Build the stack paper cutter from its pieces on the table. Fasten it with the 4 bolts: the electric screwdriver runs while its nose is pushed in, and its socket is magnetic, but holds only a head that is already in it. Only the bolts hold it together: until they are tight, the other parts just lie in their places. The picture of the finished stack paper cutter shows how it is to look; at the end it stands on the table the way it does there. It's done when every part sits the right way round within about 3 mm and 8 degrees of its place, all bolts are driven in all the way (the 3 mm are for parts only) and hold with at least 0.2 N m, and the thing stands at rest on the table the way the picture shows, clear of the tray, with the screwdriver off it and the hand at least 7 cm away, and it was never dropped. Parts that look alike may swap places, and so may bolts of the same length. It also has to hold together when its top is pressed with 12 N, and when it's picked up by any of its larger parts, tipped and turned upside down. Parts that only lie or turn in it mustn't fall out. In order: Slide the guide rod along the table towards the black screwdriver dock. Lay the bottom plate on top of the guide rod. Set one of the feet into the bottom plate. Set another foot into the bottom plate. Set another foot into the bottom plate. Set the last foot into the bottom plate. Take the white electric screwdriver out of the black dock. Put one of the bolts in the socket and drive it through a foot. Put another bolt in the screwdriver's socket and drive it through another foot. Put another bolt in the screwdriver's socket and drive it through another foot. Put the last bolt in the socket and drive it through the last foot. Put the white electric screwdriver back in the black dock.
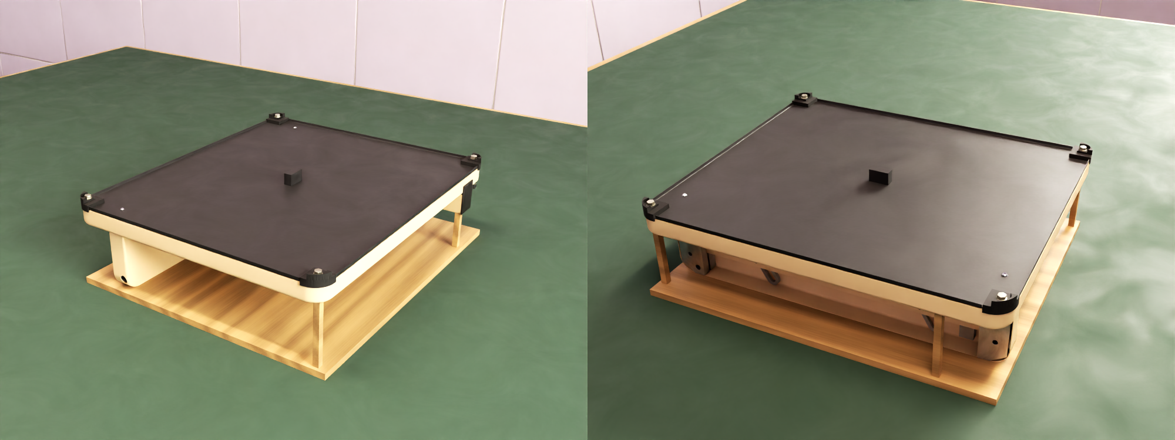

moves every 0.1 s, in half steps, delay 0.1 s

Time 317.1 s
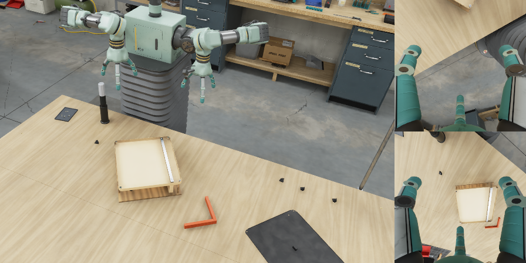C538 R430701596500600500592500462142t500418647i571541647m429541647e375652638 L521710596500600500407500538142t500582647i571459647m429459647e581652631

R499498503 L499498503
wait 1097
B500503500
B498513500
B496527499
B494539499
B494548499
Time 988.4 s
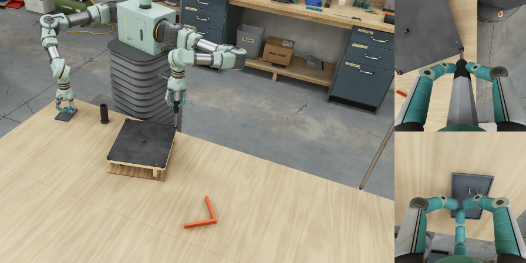C538 R351783640500600500419500559010t500487633i511506633m489506632e326688694 L494734602498600500497500600022t500520646i514492645m481490645e561683626

hold
hold
hold
L504528500
hold
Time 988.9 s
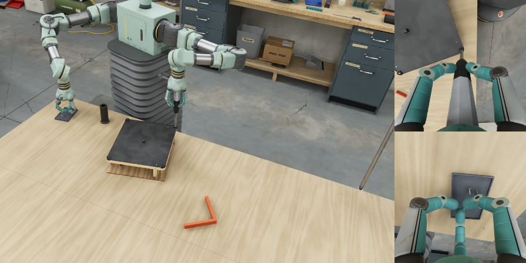C538 R351783640500600500419500559010t500487633i511506633m489506632e326688694 L494735602498600500497500600022t500520646i514492645m481490645e561683626

hold
hold
hold
hold
hold
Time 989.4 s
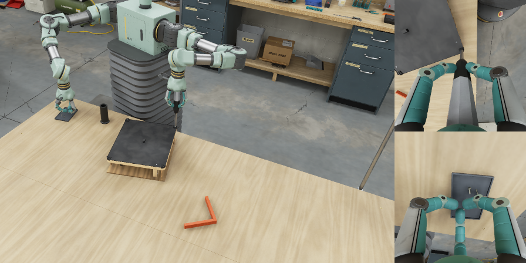C538 R351783640500600500419500559010t500487633i511506633m489506632e326688694 L494735602498600500497500600022t500520646i514492645m481490645e561683626

hold
L504528500
hold
hold
hold
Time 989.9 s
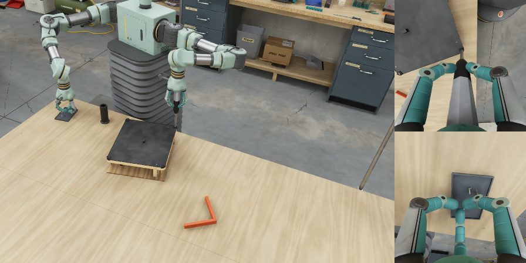C538 R351783640500600500419500559010t500487633i511506633m489506632e326688694 L494735602498600500497500600022t500520646i514492645m481490645e561683626

hold
L504528500
hold
hold
hold
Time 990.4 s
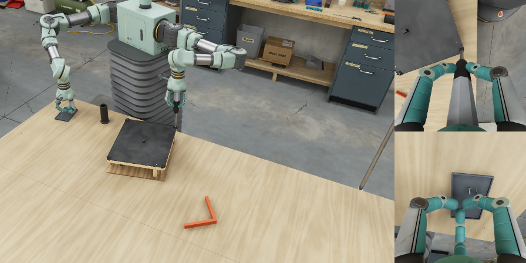C538 R351783640500600500419500559010t500487633i511506633m489506632e326688694 L494735602498600500497500600022t500520646i514492645m481490645e561683626

hold
L505528502
hold
hold
L504528500
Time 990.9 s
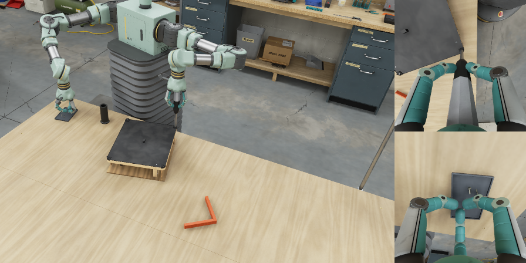C538 R351783640500600500419500559010t500487633i511506633m489506632e326688694 L494735602498600500497500600022t500520646i514492645m481490645e561683626

hold
hold
hold
L504528500
hold
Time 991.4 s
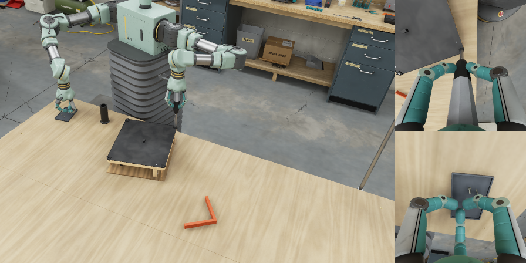C538 R351783640500600500419500559010t500487633i511506633m489506632e326688694 L494735602498600500497500600022t500520646i514492645m481490645e561683626

hold
hold
L504528500
hold
Li481515486
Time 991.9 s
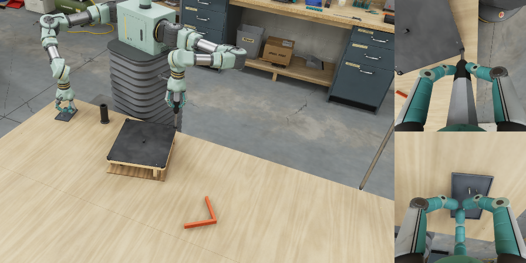C538 R351783640500600500419500559010t500487633i511506633m489506632e326688694 L494735602498600499497501600022t500520646i511490645m478492646e561683627

hold
hold
hold
hold
Le486358504
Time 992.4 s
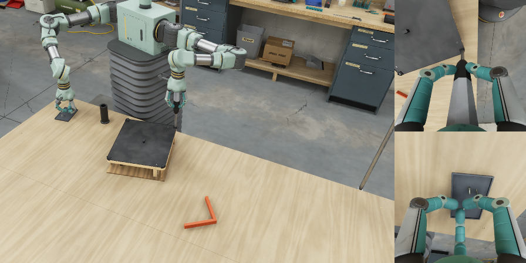C538 R351783640500600500419500559010t500487633i511506633m489506632e326688694 L494735602497600499497501600022t500520646i511490645m478492646e561683627

hold
hold
L503530503
hold
hold
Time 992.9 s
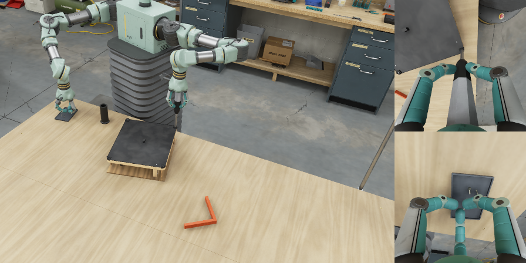C538 R351783640500600500419500559010t500487633i511506633m489506632e326688694 L495735602496600499495501600022t500520646i512490645m479492646e563671630

hold
hold
hold
L503530501
hold
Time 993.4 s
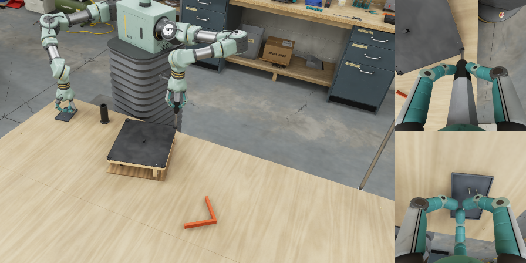C538 R351783640500600500419500559010t500487633i511506633m489506632e326688694 L494735602497600499497501600022t500520646i511491645m478492646e560663628

hold
hold
hold
hold
hold
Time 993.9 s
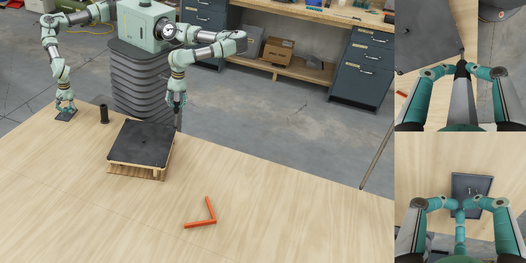C538 R351783640500600500419500559010t500487633i511506633m489506632e326688694 L494735602497600499497501600022t500520646i511491645m478492646e560664628

hold
hold
hold
hold
hold
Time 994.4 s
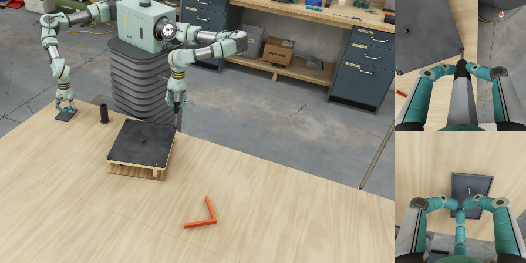C538 R351783640500600500419500559010t500487633i511506633m489506632e326688694 L494735602497600499497501600022t500520646i511491645m478492646e560664628

hold
hold
hold
hold
hold
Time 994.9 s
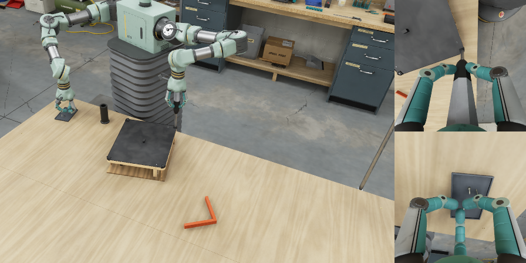C538 R351783640500600500419500559010t500487633i511506633m489506632e326688694 L494735602498600499497501600022t500520646i511491645m478492646e560664628

hold
hold
hold
hold
hold
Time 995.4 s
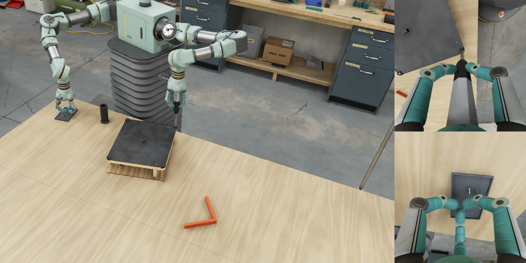C538 R351783640500600500419500559010t500487633i511506633m489506632e326688694 L494735602498600499497501600022t500520646i511491645m478492646e560664628

hold
hold
hold
hold
hold
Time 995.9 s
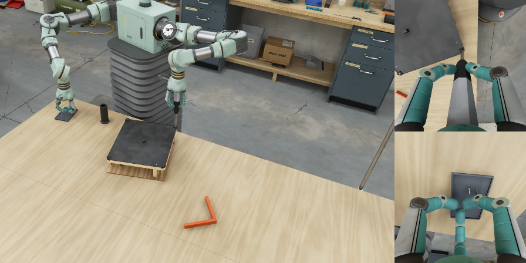C538 R351783640500600500419500559010t500487633i511506633m489506632e326688694 L494735602498600499497501600022t500520646i511491645m478492646e560664628

hold
hold
hold
hold
hold
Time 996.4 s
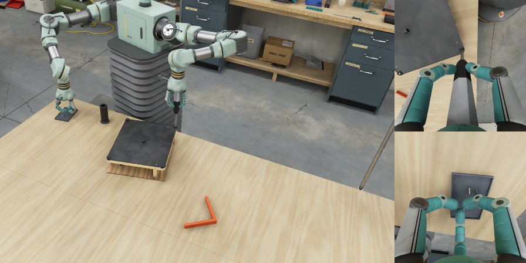C538 R351783640500600500419500559010t500487633i511506633m489506632e326688694 L494735602498600499497501600022t500520646i511491645m478492646e560664628

hold
hold
hold
hold
hold
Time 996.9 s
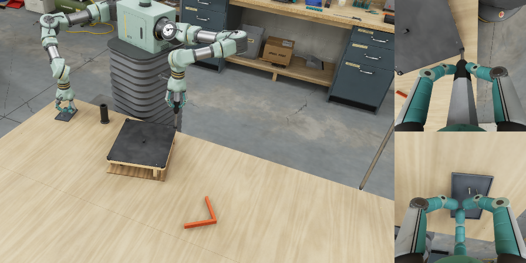C538 R351783640500600500419500559010t500487633i511506633m489506632e326688694 L494735602498600499497501600022t500520646i511491645m478492646e560664628

hold
Lt500486494i486510491m519508491
L505522502t500496499i496503498m506503498
L505512502t500501500i501500500m499500500
L505506502t500502500i502499500m499499500
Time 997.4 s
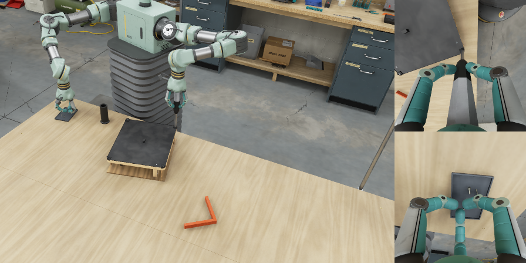C538 R351783640500600500419500559010t500487633i511506633m489506632e326688694 L494735602497600499497501600024t500521646i512490645m477492646e560664628

L505502502t500503500i503499500m498498500
L503502503t500504500i504498500m497498500
L502500504t500507500i511495501m495495501
Lt500507500i510496501m498496501
L500506504t500504501m500497501
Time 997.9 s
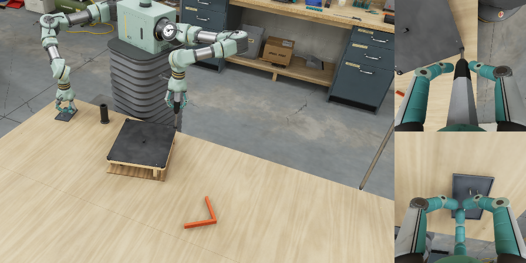C538 R352783639500600500419500559010t500487633i511506633m489506632e326687694 L495735602497600500497500600040t500528646i521486646m473487646e560663628

L500514504m501498500
L500518504i502500500m501499500
L502510504
L503504505
L502500504
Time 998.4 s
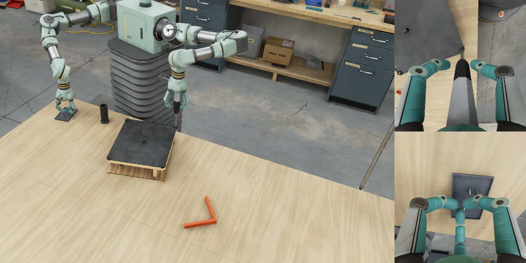C538 R352783640500600500419500559010t500487633i511506633m489506632e326687694 L495735602498600499497501600043t500530647i525485646m474486647e560663628

Lt500494499i496502500m505502500
L502500504
L500500504t500494500i496502500m505502500
L500498504t500495500i496502500m505503500
Lt500496500i496502500m504503500
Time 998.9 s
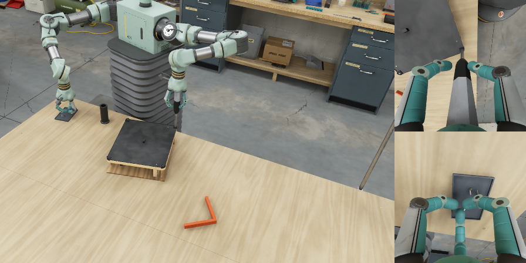C538 R352783639500600500419500559010t500487633i511506633m489506632e326687694 L495735602498600500497500600032t500523647i521487646m479488647e560663628

L502500504t500495500i496502500m500501500
L502500504t500500499i496503500
Lt500501499i496503500m500500499
Li496503500
Li496502500
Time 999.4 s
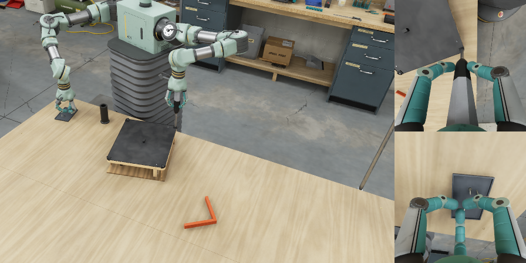C538 R352783639500600500419500559010t500487633i511506633m489506632e326687694 L495734602498600500497500600028t500523646i516491646m479488647e560663628

Li496502500
Li499500500
Lt500493497i490506494m511506495
Lt500485494i481511488m520512490e480440496
Lt500481491i476514483m526515485
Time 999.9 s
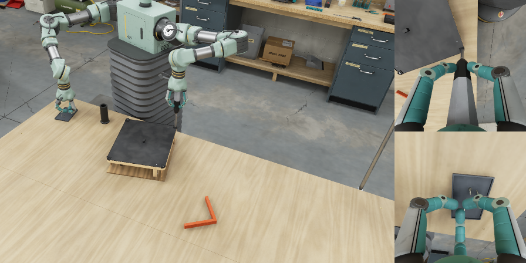C538 R352783639500600500419500559010t500487633i511506633m489506632e326687694 L495734602497600499497500600023t500521645i513493646m480488646e560662628

hold
Lm524514486
L500492504
L500482504i477512484
L499466503
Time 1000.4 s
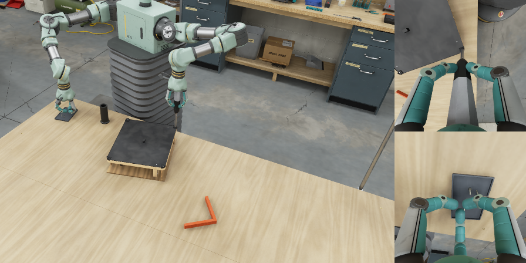C538 R352783639500600500419500559010t500487633i511506633m489506632e326687694 L495734602498600500497500600022t500521645i513493646m481489646e558654628

L498448501m524514485
L499440503
L500446504
L500462504
hold
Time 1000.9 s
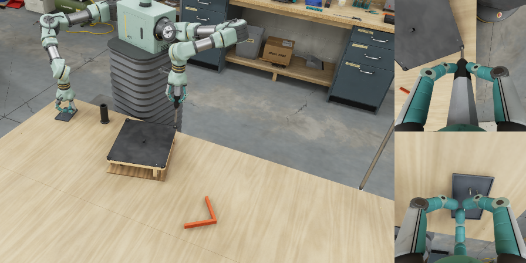C538 R352783639500600500419500559010t500487633i511506633m489506632e326687694 L494726602497600500497500600022t500521645i513493646m481489646e558650631

Li476511484
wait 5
L502496504
hold
hold
hold
hold
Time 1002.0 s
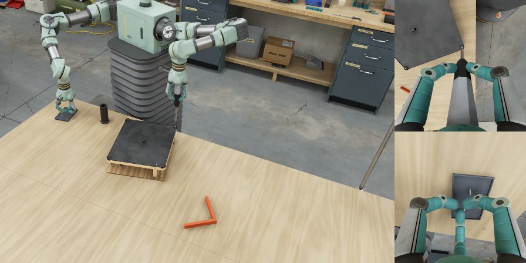C538 R352783639500600500419500559010t500487633i511506633m489506632e326687694 L495725602497600500497500600022t500521645i513493646m481489646e558650631

hold
hold
hold
Lm524515485
Li476510485
hold
hold
hold
hold
hold
hold
Lm525514485
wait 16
Li476510485
hold
Lm525514484
hold
hold
hold
Li476509484
hold
hold
hold
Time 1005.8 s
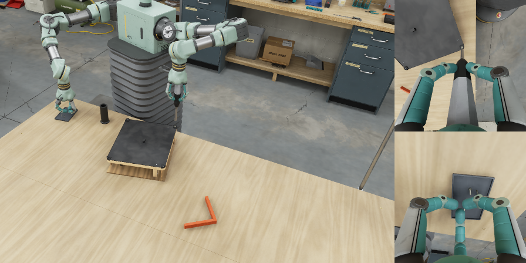C538 R352783639500600500419500559010t500487633i511506633m489506632e326687694 L495725602497600500497500600022t500520645i512492646m481488646e558650631

hold
hold
hold
hold
hold
Li476509485
hold
hold
hold
hold
hold
hold
hold
hold
hold
hold
hold
hold
hold
hold
hold
hold
hold
hold
hold
hold
hold
hold
Lm526514484
hold
hold
hold
hold
hold
hold
hold
hold
hold
hold
hold
hold
hold
Li476508485
hold
hold
hold
hold
hold
hold
hold
hold
hold
Lm526514483
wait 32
Lt501484492
Lt501484492
Lt501484492
Lt501484492
Lt501484492
Lt501484492
Lt501484492
Lt501484492
Lt501484492
Lt501484492
Lt501484492
Lt501484492
Lt501484492
Lt501484492
Lt501484492
Lt501484492
Lt501484492
Lt501484492m527514483
Lt501484492
Lt501484492
Lt501484492
Lt501484492
Lt501484492
Lt501484492
Lt501484492
Lt501484492
Lt501484492
Lt501484492
Lt501484492
Lt501484492i475507485
Lt501484492
Lt501484492
Lt501484492
Lt501484492
Lt501484492
Lt501484492i476508485
Lt501484492
Lt501484492
Lt501484492
Lt501484492
Lt501484492
Lt501484492
Lt501484492
Lt501484492
Lt501484492
Lt501484492
Lt501484492
Lt501484492
Lt501484492
Lt501484492m527514482
Lt501484492
Lt501484492
Lt501484492
Lt501484492
Lt501484492
Lt501484492
Lt501484492
Lt501484492
Lt501484492
Lt501484492
Lt501484492
Lt501484492
Lt501484492
Lt501484492
Lt501484492
hold
hold
Lt501484493
Lt501484493
Lt501485493
Lt501485492
Lt501485492
Lt501485492
Lt501485492
Lt501485492
Lt501485492
Lt501485492
Lt501485493
Lt501485493
Lt501485493
Lt501485492
Lt501485492
Lt501485492m527515482
Lt501485493
Lt501485493
Lt501485493
Lt501485493
Lt501485492
Lt501485492
Lt501485492
Lt501485493
Lt501485493
Lt501485493
Lt501485493
Lt501485493
R499492507 Lt501485493
R494482516 Lt501485493
R486468533 Lt501485493
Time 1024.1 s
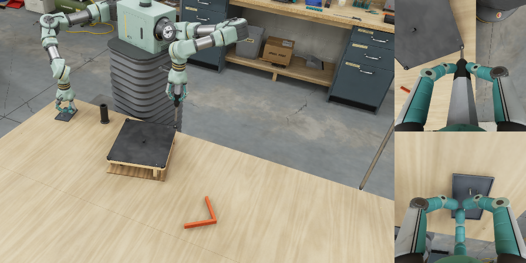C538 R352783640500600500419500559010t500487633i511506633m489506632e326687695 L495725602497600500497500600022t500520645i512492646m481488646e558650631

R476454553 Lt501485493
R464444576 Lt501485493
R453434594 Lt501485493
R446428607 Lt501485493
R440424614 Lt501485493
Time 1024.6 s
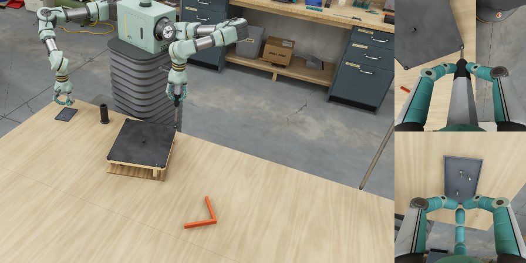C538 R346774651500600500419500559010t500487633i511506633m489506632e318678708 L495725602497600500497500600022t500520645i512492646m481488646e558650631

R438424614 Lt501485493
R439428616 Lt501485493
R442430617 Lt501485493
R444432616 Lt501485493
R445434614e489480644 Lt501485493
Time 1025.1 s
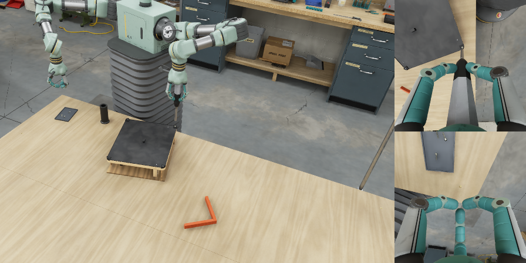C538 R334760672500600500419500559010t500487633i511506633m489506632e311668733 L495725602497600500497500600022t500520645i512492646m481488646e558650631

R446438607 Lt501485493
R451444593500500500500 Lt501485493
R461452573 Lt501485493
R473464552 Lt501485493
R486478531e503504536 Lt501485493
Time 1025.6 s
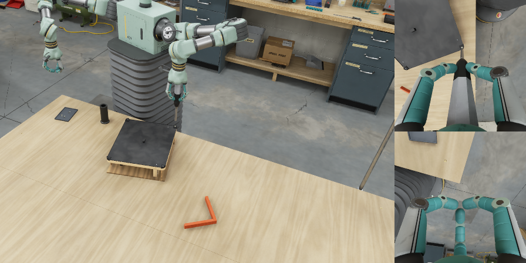C538 R325750690500600499419500559010t500487633i511506633m489506632e311666756 L494725602497600500497500600022t500520645i512492646m481488646e558650631

Lt501485493
Lt501485493
Lt501485493
Lt501485493
Lt501485493
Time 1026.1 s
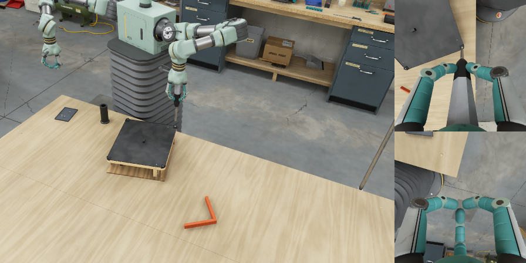C538 R323748692500600500419500559010t500487633i511506633m489506632e311667758 L494725602497600500497500600022t500520645i512492646m481488646e558651631

Lt501485493
Lt501485493
R499498503 Lt501485493
Lt501485493
Lt501485493
Lt501485493
Lt501485493
Lt501485493
Lt501485493
Lt501485493
Lt501485493
Lt501485493
Lt501485493
Lt501485493
Lt501485493
Lt501485493
Lt501485493
Lt501485493
Lt501485493
Lt501485493
Lt501485493
Lt501485493
Lt501485493
Lt501485493
Lt501485493
Lt501485493
Lt501485493
Lt501485493
Lt501485493
Lt501485493
Lt501485493
Lt501485493
Lt501485493
Lt501485493
Lt501485493
Lt501485493
Lt501485493
Lt501485493
Lt501485493
Lt501485493
Lt501485493
Lt501485493
Lt501485493
Lt501485493
Lt501485493
Lt501485493
Lt501485493
Lt501485492m527515481
Lt501485492
Lt501485493
Lt501485493
Lt501485493
Lt501485493
Lt501485493
Lt501485493
R505498497 Lt501485493
R513500485500502500500 Lt501485493
R523510469500506500500 Lt501485493
R533526447500508500500 Lt501485493
R542546428500510500500 Lt501485493
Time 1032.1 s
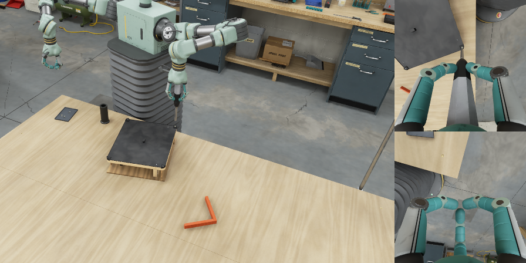C538 R325749690500600500420500560010t500487633i511506633m489506632e311667753 L494725602497600500497500600022t500520645i512492646m481488646e558651631

R550560413500512500500 Lt501485493
R555570404500512500500 Lt501485493
R560574402500514500500 Lt501485493
R563574403497514499500 Lt501485493
R563572403497514499500 Lt501485493
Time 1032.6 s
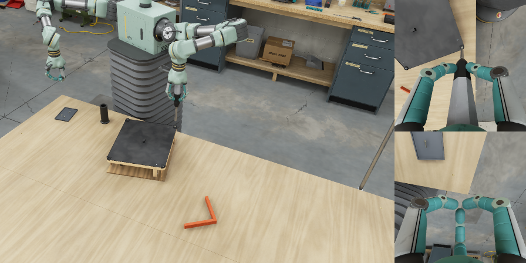C538 R334761673500600501425499566010t500487633i511506633m489506632e311674730 L494725602497600500497500600022t500520645i512492646m481488646e558651631

R562568405497512499500 Lt501485493
R562566405498512501500 Lt501485493
R557566414498512501500 Lt501485493
R551568428498512501500 Lt501485493
R539564447 Lt501485493
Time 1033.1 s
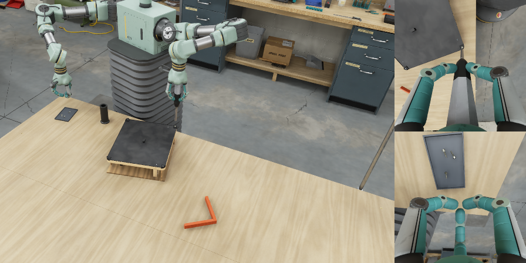C538 R346774655500600501431499572010t500487633i511506633m489506632e318685709 L495725602497600500497500600022t500520645i512492646m481488646e558650631

R527554468497506499500 Lt501485493
R515540484 Lt501485493
R506524495 Lt501485493
R502510499500502500500 Lt501485493
Lt501485493
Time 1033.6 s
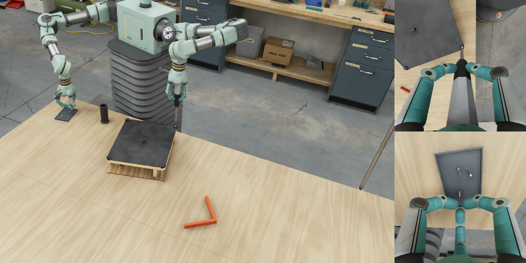C538 R350783649500600500433500575010t500487633i511506633m489506632e321691704 L495725602497600500497500600022t500520645i512492646m481488646e558650631

Lt501485493
Lt501485493
Lt501485493
R500498504 Lt501485493
Lt501485493
Lt501485493
Lt501485493
Lt501485493
Lt501485493
Lt501485493
Lt501485493
Lt501485493
Lt501485493
Lt501485493
Lt501485493
Lt501485493
Lt501485493
Lt501485493
Lt501485493m527514482
Lt501485493
Lt501485493
Lt501485493
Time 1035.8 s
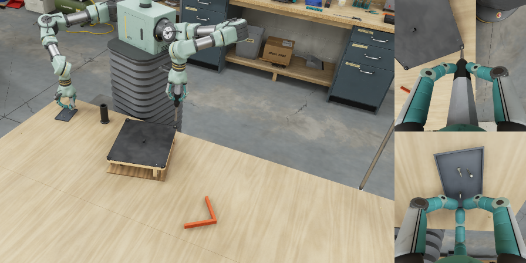C538 R350783649500600500434500575010t500487633i511506633m489506632e321691704 L495725602497600500497500600022t500520645i512492646m481488646e558650631

Lt501485493
Lt501485493
Lt501485493
Lt501485493
Lt501485493
Lt501485493
Lt501485493
Lt501485493
Lt501485493
Lt501485493
Lt501485493
Lt501485493
Lt501485493
Lt501485493
Lt501485493
Lt501485493
Lt501485493
Lt501485493
Lt501485493
Lt501485493
Lt501485493
Lt501485493
Lt501485493
Lt501485493
Lt501485493
Lt501485493
Lt501485493
Lt501485493i475507486
Lt501485493
Lt501485493
Lt501485493i475508485
Lt501485493
R501502502 Lt501485493
R500510500 Lt501485493
R500520500 Lt501485493
R497528499498502501500 Lt501485493
R498530501 Lt501485493
R499528503 Lt501485493
